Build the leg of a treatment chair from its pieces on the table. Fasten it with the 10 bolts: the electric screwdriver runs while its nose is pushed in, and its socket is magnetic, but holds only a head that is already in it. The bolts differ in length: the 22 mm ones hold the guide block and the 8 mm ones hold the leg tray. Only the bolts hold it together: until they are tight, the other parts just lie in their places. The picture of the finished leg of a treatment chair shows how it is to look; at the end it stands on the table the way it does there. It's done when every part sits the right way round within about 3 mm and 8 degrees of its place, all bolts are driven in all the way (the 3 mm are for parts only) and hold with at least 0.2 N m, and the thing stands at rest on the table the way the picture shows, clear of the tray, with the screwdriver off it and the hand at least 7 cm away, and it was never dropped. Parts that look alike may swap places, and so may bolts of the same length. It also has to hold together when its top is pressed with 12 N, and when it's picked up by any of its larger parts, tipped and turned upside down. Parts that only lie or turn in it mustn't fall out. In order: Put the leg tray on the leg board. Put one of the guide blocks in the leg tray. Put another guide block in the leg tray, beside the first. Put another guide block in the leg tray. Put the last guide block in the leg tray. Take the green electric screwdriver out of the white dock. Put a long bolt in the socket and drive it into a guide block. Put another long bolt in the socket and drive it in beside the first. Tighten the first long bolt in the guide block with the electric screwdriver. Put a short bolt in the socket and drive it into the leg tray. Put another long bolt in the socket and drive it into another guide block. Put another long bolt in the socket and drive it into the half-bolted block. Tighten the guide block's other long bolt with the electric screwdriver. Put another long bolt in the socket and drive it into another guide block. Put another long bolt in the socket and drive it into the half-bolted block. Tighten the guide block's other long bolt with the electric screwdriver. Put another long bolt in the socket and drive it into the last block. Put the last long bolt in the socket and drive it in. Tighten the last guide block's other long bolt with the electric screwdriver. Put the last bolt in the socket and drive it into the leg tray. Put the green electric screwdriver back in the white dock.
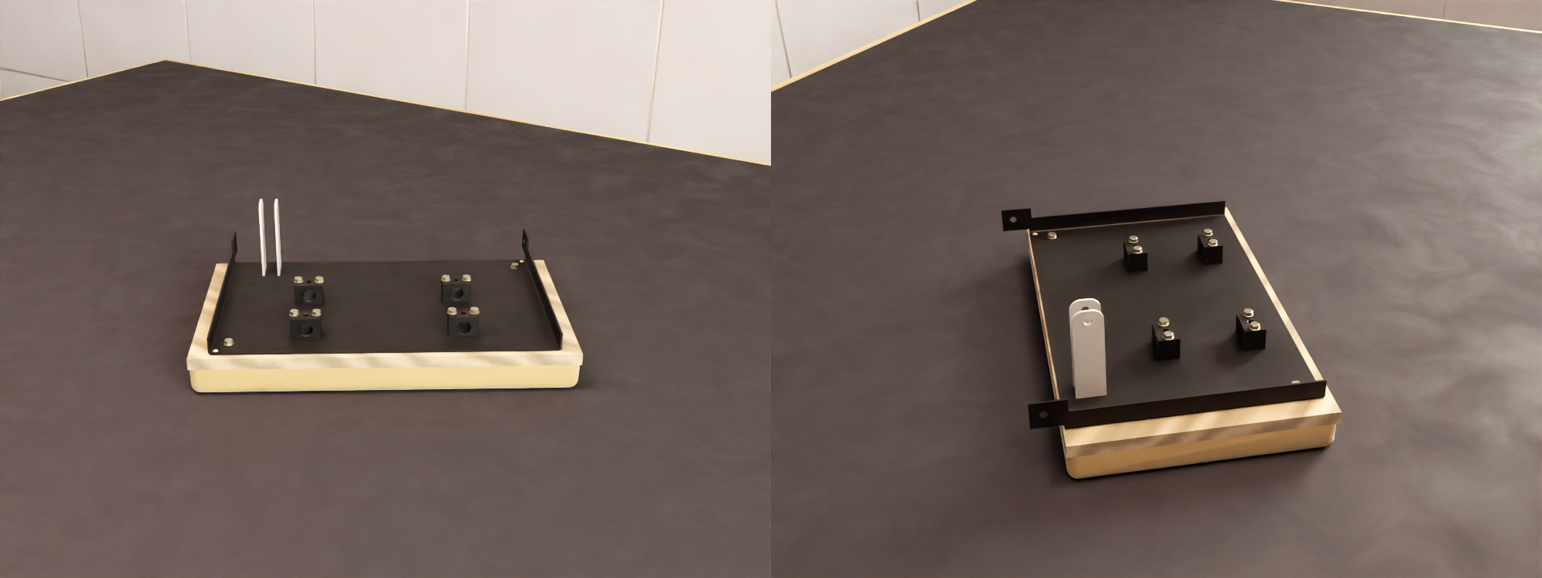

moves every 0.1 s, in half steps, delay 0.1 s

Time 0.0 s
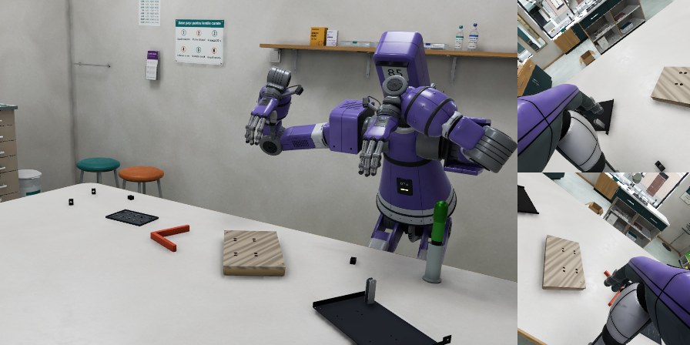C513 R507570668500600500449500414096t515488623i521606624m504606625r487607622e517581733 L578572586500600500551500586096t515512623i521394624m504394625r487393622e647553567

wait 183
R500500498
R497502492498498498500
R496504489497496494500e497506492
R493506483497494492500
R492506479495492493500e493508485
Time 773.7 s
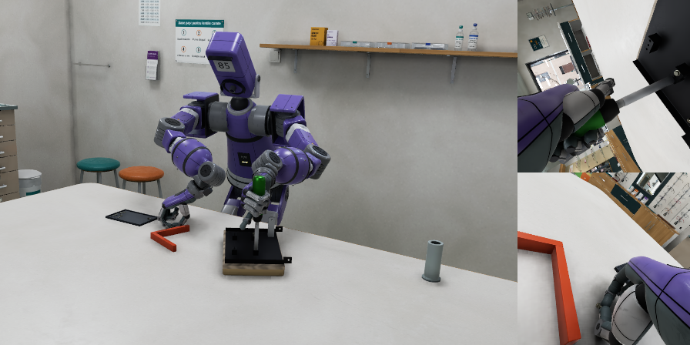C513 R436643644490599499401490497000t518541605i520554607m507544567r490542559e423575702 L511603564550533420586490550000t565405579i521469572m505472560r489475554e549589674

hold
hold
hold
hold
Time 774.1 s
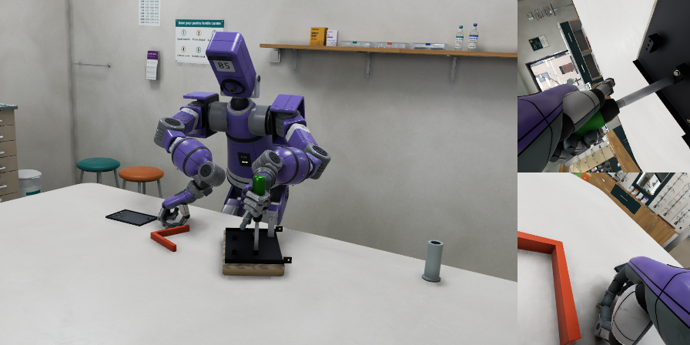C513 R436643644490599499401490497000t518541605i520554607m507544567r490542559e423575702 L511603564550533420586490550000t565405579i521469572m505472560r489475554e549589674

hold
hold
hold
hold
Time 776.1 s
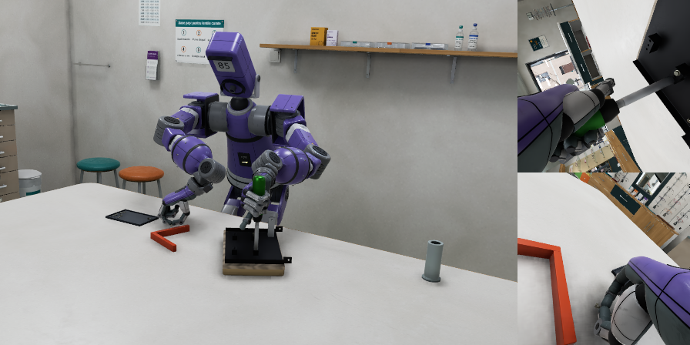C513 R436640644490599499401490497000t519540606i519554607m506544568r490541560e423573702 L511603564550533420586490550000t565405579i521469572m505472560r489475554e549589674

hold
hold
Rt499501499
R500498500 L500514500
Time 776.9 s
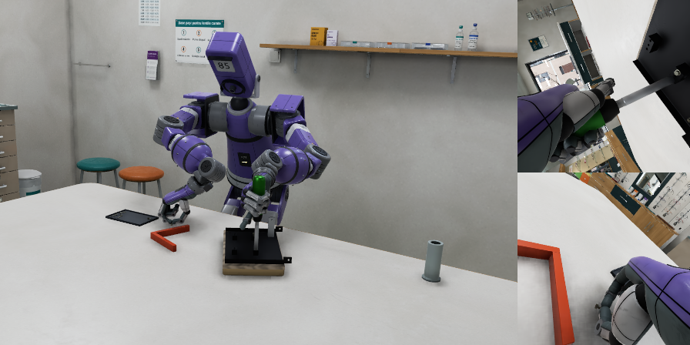C513 R436639644490599499401490497000t518540606i519554607m506544568r490541561e422573702 L511602564550534420586490550000t565405579i521469572m505472560r489475554e549588674

R496472499498496498500 L500476500
R496462499498496498500 L496458501501502504500
R494458503497496496500 L491440506506504509500
R492458503497494496500 L484442511513504518500
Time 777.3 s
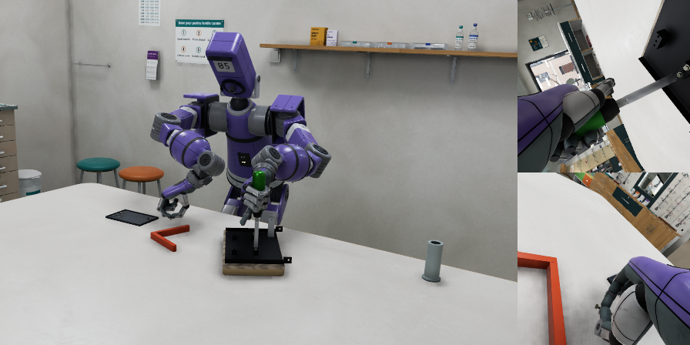C513 R435632644490600498401490495000t518540605i519554607m506544568r490541561e419568703 L510596564549534420586491549000t565405579i521469572m505472560r490475555e550585673

R488452500495492495500 L472442515519506527500
R486452500495490495500 L459452521521508531500
R486450500495488493500 L449458525524508532500
R484452501494486491500e457466520 L444470530526508534500
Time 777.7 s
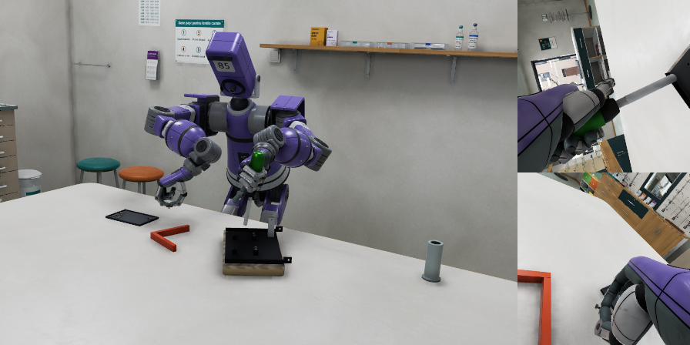C513 R433623644494600494401494489000t518540605i519554607m506544568r490541561e411562705 L504587568538552424589500545000t565405579i521469572m505472560r490475555e548579672

R480452499492484489500 L437476533526508534500
R478456500492482487500 L433486538526508532500
R475462498491478485500 L427492539526508532500
R471464497489476484500 L427496537528508532500
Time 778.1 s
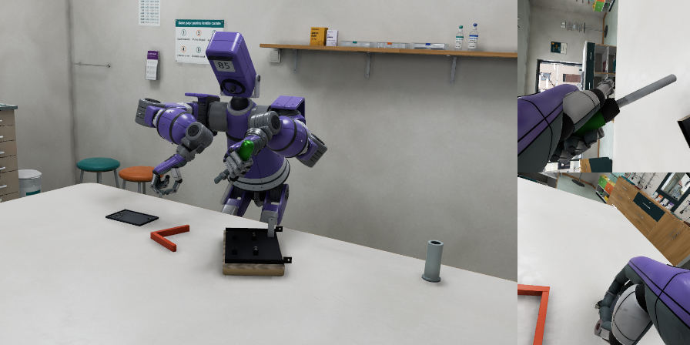C513 R429613643503599489403500477000t518540605i519554607m506544568r490541561e401557711 L490583575520572433590513541000t565405579i521469572m505472560r490475555e543578671

R469466497489476484500 L423504537528508532500e471498497
R469472497491476481500 L422508540527508530500
R471476497493476481500 L420512542527508530500
R469484497492474479500 L416518545527508530500
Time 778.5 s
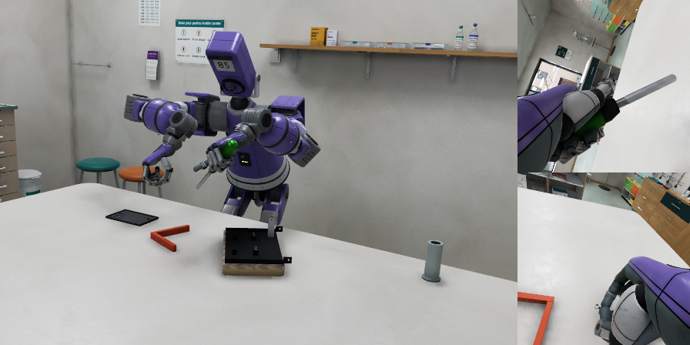C513 R424607643517597483409510460000t518540605i519554607m506544568r490541561e389555720 L474585584499585448588525539000t565405579i521469572m505472560r490475555e537578670

R469486495492474479500 L413524547527508528500
R470488493493476481500 L415528547527508526500
R474490490493478483500 L413532547527508526500
R480494489495480483500e476508526 L414538545524508524500
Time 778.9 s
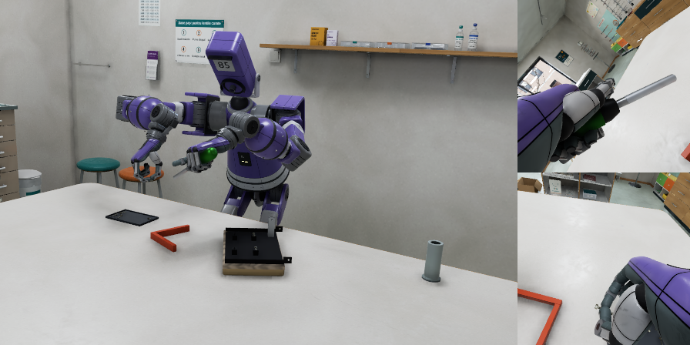C513 R418603641533593483419519444000t518540605i519554607m506544568r490541561e380558728 L455590594480592466585534540000t565405579i521469572m505472560r490475555e529583671

R482498489497480484500 L417542547522506523500
R484496491496484487500 L425544545519506519500
R491498493496488490500 L440542541515504514500e479530510
R495498495499494494500 L456536530
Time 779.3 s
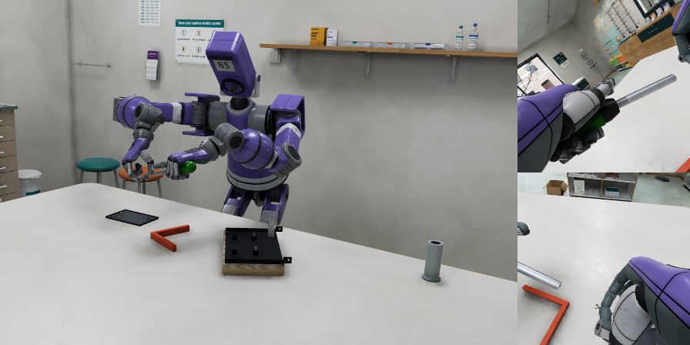C513 R415603639545588485429525434000t518540605i519554607m506544568r490541561e377560731 L438599604465592481581540542000t565405579i521469572m505472560r490475555e523590673

R499500494499496496500 L477524518503500504500
R499500494500496498500 L490514510
L497506505
hold
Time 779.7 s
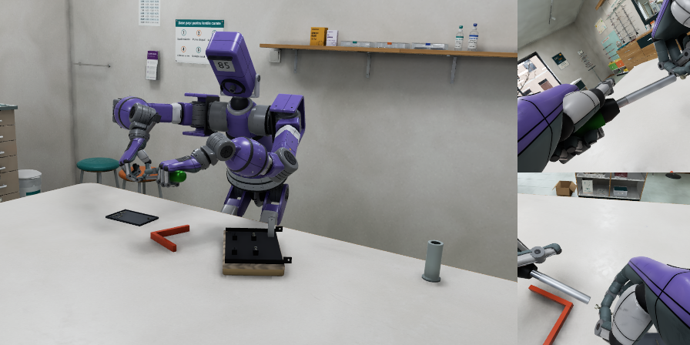C513 R415603638547587487432526432000t518540605i519554607m506544568r490541561e377560731 L434604608463591483580541543000t565405579i521469572m505472560r490475555e522593674

R500498502 L500496500500502498500
Rt501502499
R500498500
hold
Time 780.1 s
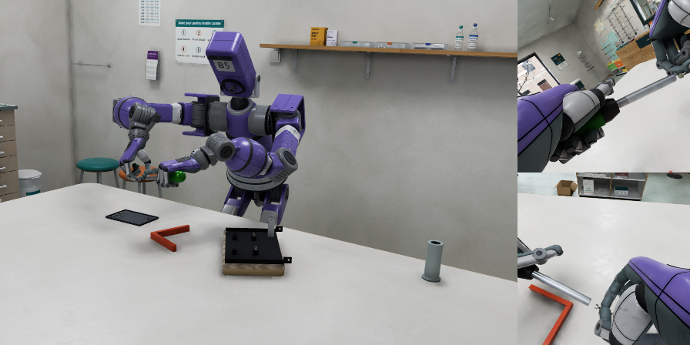C513 R415602638547587487432526432000t518541605i519554607m506544568r490541561e377560731 L434604608463592483581540542000t565405579i521469572m505472560r490475555e522593674

hold
hold
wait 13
Rt500502499i500499500
hold
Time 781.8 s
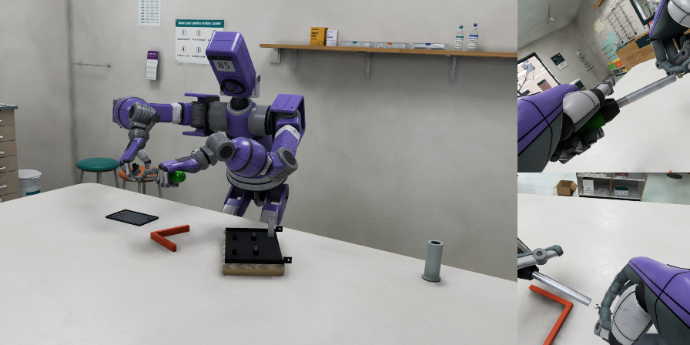C513 R415602638547587487432526432000t518541605i519554607m506544568r490541561e377560731 L434604608463592483581540542000t565405579i521469572m505472560r490475555e522593674

hold
hold
hold
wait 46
Rt499501499
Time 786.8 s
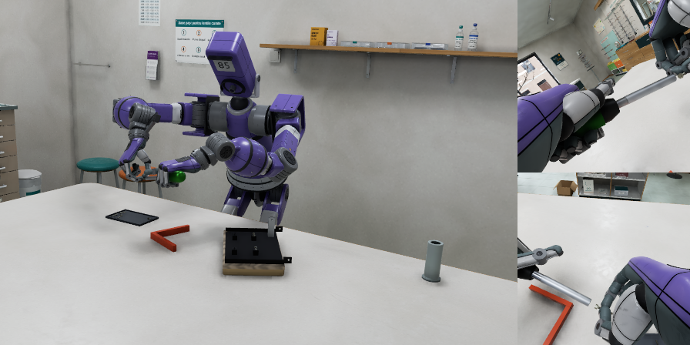C513 R415602638547587487432526432000t518541605i519554608m506544568r490541561e377560731 L434604608463592483581540542000t565405579i521469572m505472560r490475555e522593674

hold
hold
hold
hold
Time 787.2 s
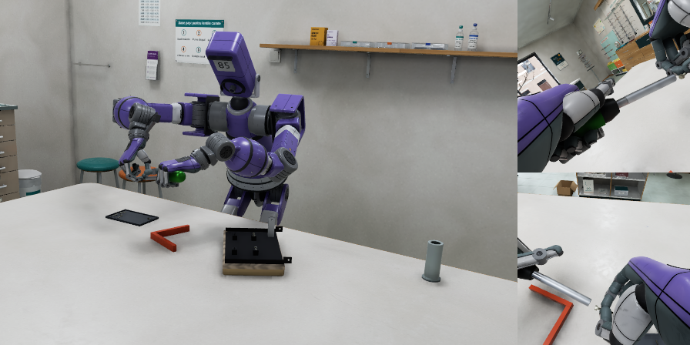C513 R415602638547587487432526432000t517541605i519554608m506544568r490541561e377560731 L434604608463592483581540542000t565405579i521469572m505472560r490475555e522593674

hold
Rt501502499
hold
hold
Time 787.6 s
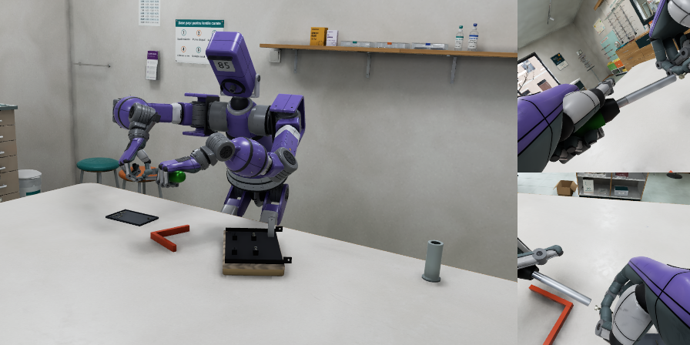C513 R415602638547587487432526432000t517541605i519554608m506544568r490541561e377560731 L434604608463592483581540542000t565405579i521469572m505472560r490475555e522593674

hold
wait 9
Ri500498499
R502500498t501505497i501495497
R503500495t501510494i502490494m500500499r500500499
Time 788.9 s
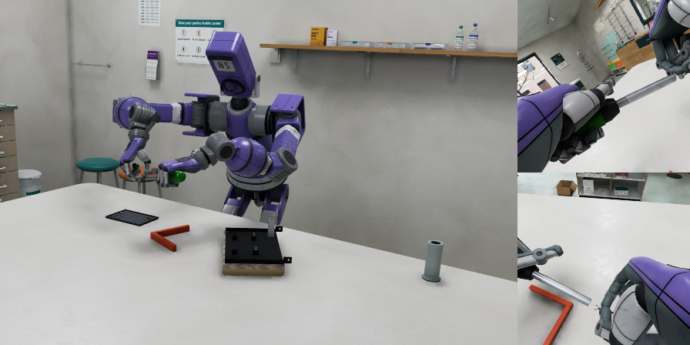C513 R415602638547587487432526432000t518541605i519554608m506544568r490541561e377560731 L434604608463592483581540542000t565405579i521469572m505472560r490475555e522593674

R505498493t502514491i503487491m500501498r500501498
R505494491m500500497r500501497
R505494491m500500497
R507494493m500500497r500501497
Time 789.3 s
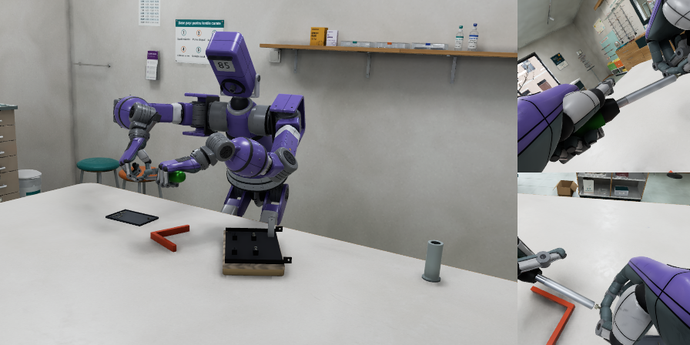C513 R416602636547587487432527432000t517541605i519553607m506544565r490542558e379560729 L434604608463592483581540542000t565405579i521469572m505472560r490475555e522593674

R507496495m500501498
R509496494t503514491
R509496492
R510496490i503487492 L497500505
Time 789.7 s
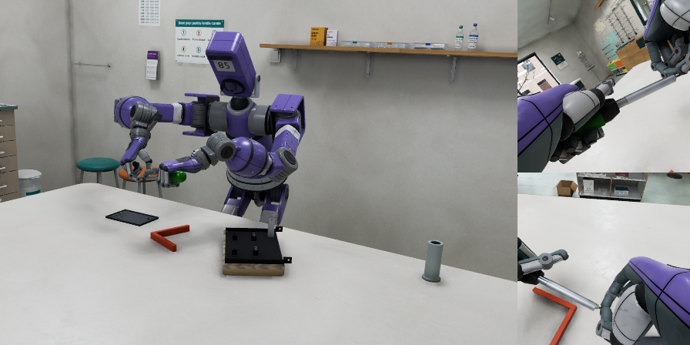C513 R417601636547587487432527432000t516541605i519553607m506545563r490543556e380560728 L434604607463591483581540543000t565405579i521469572m505472560r490475555e522592674

R512496490
R514496489
R513494492
R513494492
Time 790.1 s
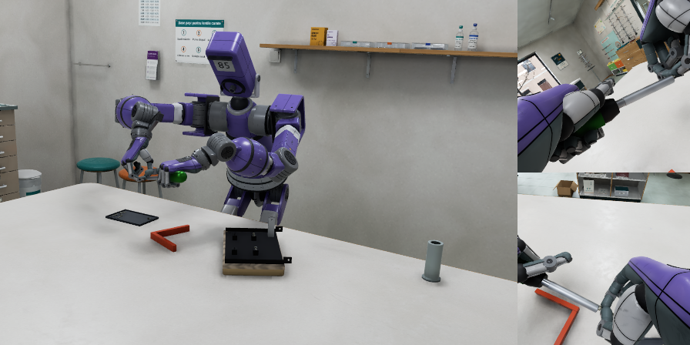C513 R418601634547587487432527432000t516541605i519553607m506545563r490543556e381560727 L435604607463591484581540543000t565405579i521469572m505472560r489475555e522592674

R513494492t505514491
hold
R508496497
R504498501
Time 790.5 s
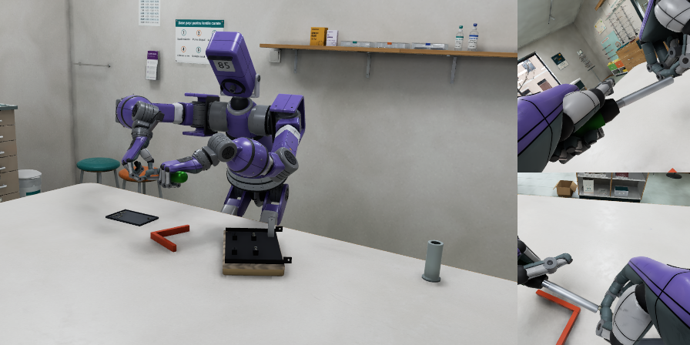C513 R418600634547587487431527432000t517541605i519553607m506545563r490543556e381559726 L435604607463591484581541543000t565405579i521469572m505472560r489475555e522592674

R501500506
R497502507
R497502505
Ri503488492
